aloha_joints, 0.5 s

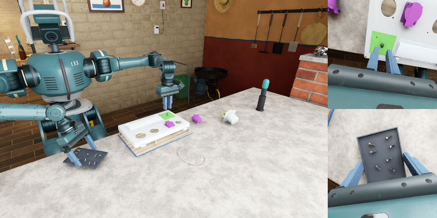R joints 90 30 -103 107 -111 58 43, 478 -28 26, 32 28 -91, 66 -76 0, 96. L joints 100 74 -96 98 -85 92 -157, 437 414 111, 1 -3 -100, -1 -100 3, 18. Torso joints 269. Base. Camera 1171 -115 530, -74 51 -43, 57 82 -1
[1.751, 1.291, -1.678, 1.703, -1.490, 1.612, -2.734, 0.16, 1.577, 0.527, -1.800, 1.871, -1.930, 1.015, 0.750, 0.87, 0.269, 0.000, 0.000, 0.000]

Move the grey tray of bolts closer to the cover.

[1.751, 1.291, -1.678, 1.703, -1.490, 1.611, -2.733, 0.16, 1.554, 0.519, -1.810, 1.864, -1.959, 1.005, 0.763, 0.78, 0.269, 0.000, 0.000, 0.000]
